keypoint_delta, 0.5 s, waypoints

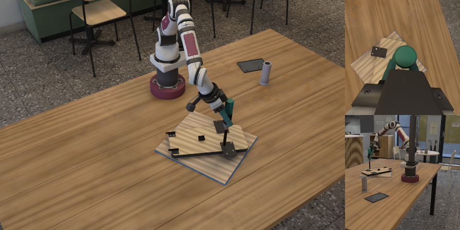R 196 869 980, 49 87 11, 23 0 -97, 30. Camera 1045, 0 65 76, 100 0 0

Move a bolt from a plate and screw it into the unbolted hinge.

R500484499506500472493500529
